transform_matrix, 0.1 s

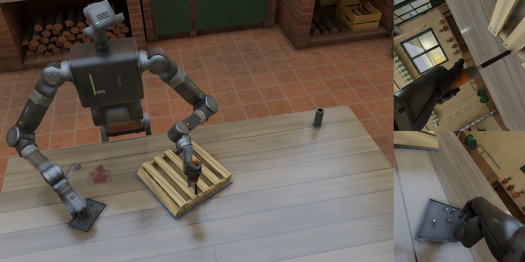R 459 -184 19, 4 3 -100, 77 63 5, 2, tips 17 35 106, 18 60 108, 6 43 74, -10 40 66, -21 39 59. L 513 340 202, 58 76 -30, -78 62 7, 0, tips 65 -96 78, 21 -30 73, 6 -28 62, -11 -27 56, -28 -41 70. Base. Camera 1534 163 1415, -72 10 -68, 18 98 -4
right matrix: -0.632 0.774 0.042 0.459 0.775 0.632 0.031 -0.184 -0.003 0.052 -0.999 0.019; gripper: 0.002; thumb: 0.017 0.035 0.106; index: 0.018 0.060 0.108; middle: 0.006 0.043 0.074; ring: -0.010 0.040 0.066; little: -0.021 0.039 0.059
left matrix: -0.241 -0.780 0.578 0.513 -0.194 0.622 0.759 0.340 -0.951 0.071 -0.301 0.202; gripper: 0.000; thumb: 0.065 -0.096 0.078; index: 0.021 -0.030 0.073; middle: 0.006 -0.028 0.062; ring: -0.011 -0.027 0.056; little: -0.028 -0.041 0.070
base: 0.000 0.000 0.000

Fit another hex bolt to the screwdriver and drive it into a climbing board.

right matrix: -0.632 0.774 0.042 0.459 0.775 0.632 0.030 -0.184 -0.003 0.052 -0.999 0.019; thumb: 0.017 0.036 0.106; index: 0.018 0.059 0.108; middle: 0.006 0.044 0.074
left matrix: -0.243 -0.780 0.577 0.513 -0.195 0.622 0.758 0.340 -0.950 0.072 -0.303 0.198; thumb: 0.064 -0.095 0.080; index: 0.021 -0.029 0.068; middle: 0.006 -0.031 0.059; ring: -0.011 -0.028 0.053; little: -0.028 -0.042 0.069
